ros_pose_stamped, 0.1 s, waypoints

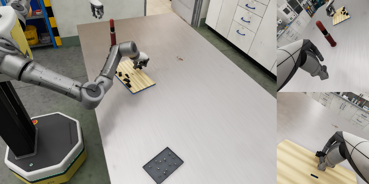R 734 -56 38, -6 20 -98, 96 28 0, 5, tips 17 36 121, 18 66 123, 7 49 68, -12 47 60. L 580 520 152, 1 0 -100, -64 77 0, 7, tips 17 -34 122, 18 -68 124, 7 -47 80, -11 -43 71. Base. Camera 406 -1070 794, 22 70 -67, 95 -30 0
right_pose: {position: {x: 0.7341, y: -0.0559, z: 0.0384}, orientation: {x: -0.599, y: -0.794, z: -0.063, w: 0.083}}
right_gripper: {position: 0.0046}
right_thumb: {thumb_x: 0.0174, thumb_y: 0.0364, thumb_z: 0.1214}
right_index: {index_x: 0.0185, index_y: 0.0660, index_z: 0.1226}
right_middle: {middle_x: 0.0072, middle_y: 0.0485, middle_z: 0.0676}
right_ring: {ring_x: -0.0116, ring_y: 0.0470, ring_z: 0.0600}
left_pose: {position: {x: 0.5800, y: 0.5200, z: 0.1523}, orientation: {x: -0.342, y: 0.940, z: -0.002, w: 0.002}}
left_gripper: {position: 0.0070}
left_thumb: {thumb_x: 0.0170, thumb_y: -0.0342, thumb_z: 0.1219}
left_index: {index_x: 0.0181, index_y: -0.0677, index_z: 0.1238}
left_middle: {middle_x: 0.0068, middle_y: -0.0470, middle_z: 0.0799}
left_ring: {ring_x: -0.0112, ring_y: -0.0433, ring_z: 0.0707}
base: {forward: 0.0000, left: 0.0000, turn_left: 0.000}

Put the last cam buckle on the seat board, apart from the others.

right_pose: {position: {x: 0.7339, y: -0.0569, z: 0.0257}, orientation: {x: -0.599, y: -0.794, z: -0.063, w: 0.083}}
right_gripper: {position: 0.0000}
right_thumb: {thumb_x: 0.0165, thumb_y: 0.0435, thumb_z: 0.1192}
right_index: {index_x: 0.0198, index_y: 0.0589, index_z: 0.1194}
right_middle: {middle_x: 0.0072, middle_y: 0.0481, middle_z: 0.0679}
right_ring: {ring_x: -0.0111, ring_y: 0.0463, ring_z: 0.0604}
left_pose: {position: {x: 0.5801, y: 0.5201, z: 0.1522}, orientation: {x: -0.345, y: 0.939, z: -0.001, w: 0.001}}
left_gripper: {position: 0.0071}
left_thumb: {thumb_x: 0.0168, thumb_y: -0.0334, thumb_z: 0.1221}
left_index: {index_x: 0.0180, index_y: -0.0676, index_z: 0.1238}
left_middle: {middle_x: 0.0066, middle_y: -0.0473, middle_z: 0.0800}
left_ring: {ring_x: -0.0111, ring_y: -0.0432, ring_z: 0.0708}
base: {forward: -0.0004, left: -0.0006, turn_left: 0.000}
